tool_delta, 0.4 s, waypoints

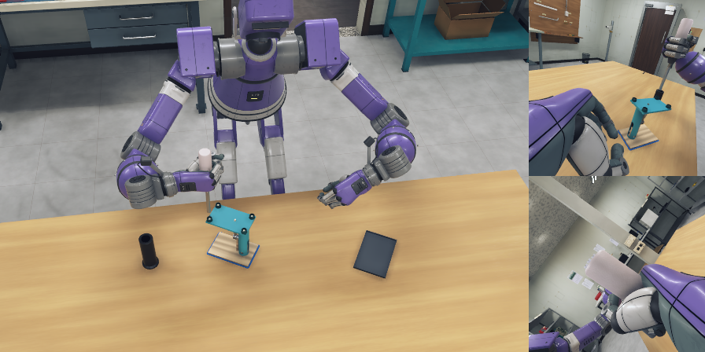R -89 1025 1053, 54 -3 84, 84 -3 -54, 0, tips 35 64 103, 20 37 69, 6 36 68, -9 33 63. L 192 1170 1059, -65 69 32, 51 9 85, 2, tips 18 -34 106, 18 -59 108, 6 -43 74, -10 -40 66. Base. Camera 1362, 2 72 69, 100 -3 0

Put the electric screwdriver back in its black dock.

R511490473478499499500t499502499i502509488m500509489r499509492 L500500500500500500501t500500500i500500500m500500500r500500500 B500500500
